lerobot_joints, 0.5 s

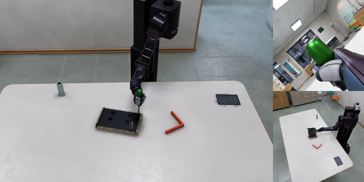R joints -15 4 73 99 106 -23 -1, 237 -584 182, 98 -16 6, -17 -98 13, 0, tips 30 55 86, 16 31 59, 5 29 59, -8 25 55, -18 24 54. Torso joints 686. Base. Camera 819 -1646 1328, -39 64 -66, 85 53 1
{"j1.pos": -14.9, "j2.pos": 4.3, "j3.pos": 72.9, "j4.pos": 98.7, "j5.pos": 106.0, "j6.pos": -23.4, "j7.pos": -1.0, "grip.pos": 0, "thumb_x.pos": 29.7, "thumb_y.pos": 54.9, "thumb_z.pos": 85.9, "index_x.pos": 16.5, "index_y.pos": 30.6, "index_z.pos": 59.1, "middle_x.pos": 4.7, "middle_y.pos": 29.3, "middle_z.pos": 58.8, "ring_x.pos": -7.6, "ring_y.pos": 25.2, "ring_z.pos": 55.0, "little_x.pos": -17.7, "little_y.pos": 24.5, "little_z.pos": 53.6, "t1.pos": 685.8, "forward.pos": 0.0, "left.pos": 0.0, "turn_left.pos": 0.0}

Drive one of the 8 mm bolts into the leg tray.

{"j1.pos": -13.5, "j2.pos": 4.1, "j3.pos": 74.1, "j4.pos": 97.4, "j5.pos": 107.5, "j6.pos": -25.2, "j7.pos": -3.4, "grip.pos": 0, "thumb_x.pos": 28.2, "thumb_y.pos": 62.0, "thumb_z.pos": 80.6, "index_x.pos": 16.9, "index_y.pos": 38.2, "index_z.pos": 41.7, "middle_x.pos": 4.6, "middle_y.pos": 38.3, "middle_z.pos": 46.8, "ring_x.pos": -8.6, "ring_y.pos": 36.2, "ring_z.pos": 46.1, "little_x.pos": -18.2, "little_y.pos": 33.4, "little_z.pos": 38.8, "t1.pos": 685.6, "forward.pos": 0.0, "left.pos": 0.1, "turn_left.pos": 0.0}
